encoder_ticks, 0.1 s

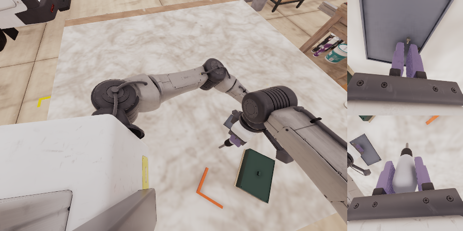R joints 109 -8 -102 92 104 -87 -21, 406 130 1061, 10 -20 -97, -89 -46 1, 34. L joints 73 31 -100 63 85 -66 -8, 629 248 783, 2 -3 -100, 68 73 -1, 9. Torso joints 327. Base. Camera 167 60 1454, 5 42 -91, 99 -12 0
3291,1961,891,3096,3235,1054,1804,34,2882,2398,915,2769,3018,1303,1953,9,327,0,0,2048

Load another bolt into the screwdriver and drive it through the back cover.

3291,1962,893,3095,3237,1053,1801,13,2884,2390,897,2758,3028,1315,1951,9,327,0,0,2048
